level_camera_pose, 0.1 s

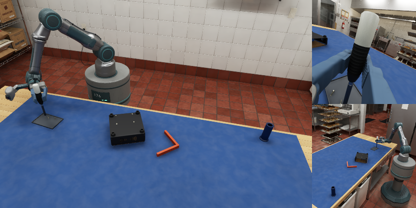R -629 735 1007, 46 4 -89, -89 0 -46, 26. Base. Camera 884, 2 59 81, 100 -3 0
R343684502546504411411500454026 B500500500

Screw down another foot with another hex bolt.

R344684502546504411411500454000
